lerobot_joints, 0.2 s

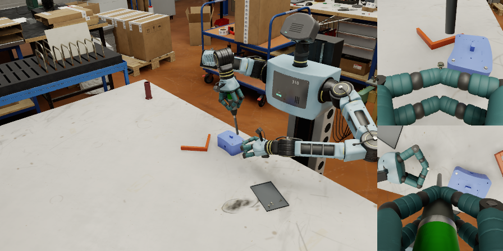R joints 109 28 -80 89 -65 100 -33, 447 -51 269, -5 20 -98, 17 -96 -20, 0, tips 20 -5 125, 19 5 126, -19 11 129, -19 -15 130. L joints 57 57 -75 115 -58 28 -149, 445 11 91, 16 -92 -35, -99 -17 0, 0, tips 19 4 108, 19 -4 108, -19 -6 109, -19 5 109. Torso joints 562. Base. Camera 1352 833 929, -52 -69 -51, -78 63 -6
{"right_j1.pos": 109.1, "right_j2.pos": 28.3, "right_j3.pos": -79.6, "right_j4.pos": 88.8, "right_j5.pos": -65.4, "right_j6.pos": 99.9, "right_j7.pos": -33.2, "right_grip.pos": 0, "right_thumb_x.pos": 19.9, "right_thumb_y.pos": -4.8, "right_thumb_z.pos": 125.4, "right_index_x.pos": 18.6, "right_index_y.pos": 5.4, "right_index_z.pos": 126.2, "right_middle_x.pos": -18.6, "right_middle_y.pos": 11.1, "right_middle_z.pos": 128.9, "right_ring_x.pos": -18.6, "right_ring_y.pos": -15.4, "right_ring_z.pos": 129.7, "left_j1.pos": 56.6, "left_j2.pos": 57.2, "left_j3.pos": -74.5, "left_j4.pos": 115.1, "left_j5.pos": -58.0, "left_j6.pos": 28.2, "left_j7.pos": -148.7, "left_grip.pos": 0, "left_thumb_x.pos": 18.6, "left_thumb_y.pos": 4.3, "left_thumb_z.pos": 107.8, "left_index_x.pos": 18.6, "left_index_y.pos": -4.3, "left_index_z.pos": 108.0, "left_middle_x.pos": -18.6, "left_middle_y.pos": -5.6, "left_middle_z.pos": 109.0, "left_ring_x.pos": -18.6, "left_ring_y.pos": 5.1, "left_ring_z.pos": 109.2, "t1.pos": 562.1, "forward.pos": 0.0, "left.pos": 0.0, "turn_left.pos": 0.0}

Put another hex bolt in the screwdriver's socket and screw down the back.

{"right_j1.pos": 108.7, "right_j2.pos": 26.5, "right_j3.pos": -79.2, "right_j4.pos": 86.9, "right_j5.pos": -65.4, "right_j6.pos": 98.7, "right_j7.pos": -33.2, "right_grip.pos": 0, "right_thumb_x.pos": 18.1, "right_thumb_y.pos": 9.6, "right_thumb_z.pos": 116.6, "right_index_x.pos": 18.6, "right_index_y.pos": -21.7, "right_index_z.pos": 106.6, "right_middle_x.pos": -18.6, "right_middle_y.pos": -22.9, "right_middle_z.pos": 104.2, "right_ring_x.pos": -18.6, "right_ring_y.pos": 22.1, "right_ring_z.pos": 104.0, "left_j1.pos": 53.2, "left_j2.pos": 55.2, "left_j3.pos": -72.6, "left_j4.pos": 114.2, "left_j5.pos": -55.7, "left_j6.pos": 26.0, "left_j7.pos": -152.7, "left_grip.pos": 0, "left_thumb_x.pos": 18.6, "left_thumb_y.pos": -0.2, "left_thumb_z.pos": 104.3, "left_index_x.pos": 18.6, "left_index_y.pos": 3.0, "left_index_z.pos": 102.2, "left_middle_x.pos": -18.6, "left_middle_y.pos": 3.1, "left_middle_z.pos": 102.1, "left_ring_x.pos": -18.6, "left_ring_y.pos": -3.9, "left_ring_z.pos": 102.2, "t1.pos": 562.2, "forward.pos": 0.1, "left.pos": 0.1, "turn_left.pos": 0.0}
